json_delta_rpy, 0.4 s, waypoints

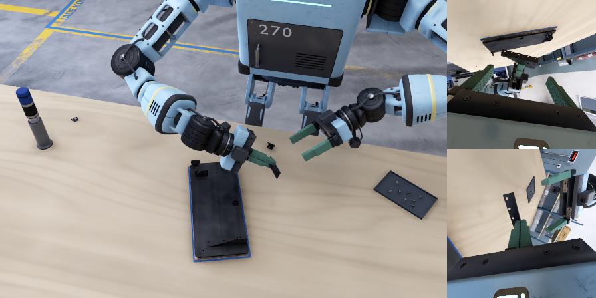R 433 -1 129, -11 90 -43, -51 32 80, 0. L 389 71 163, 49 -76 -43, 85 31 42, 110. Base. Camera 1185 43 959, -67 -15 -72, -23 97 1

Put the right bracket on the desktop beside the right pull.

{"right": {"position": {"x": -6.3, "y": -17.4, "z": 11.8}, "rotation": {"roll": -7.4, "pitch": -7.5, "yaw": 5.7}}, "left": {"rotation": {"roll": 0.2, "pitch": -0.1, "yaw": 0.2}}, "base": {"forward": 0.0, "left": -0.2, "turn_left": 0.0}}
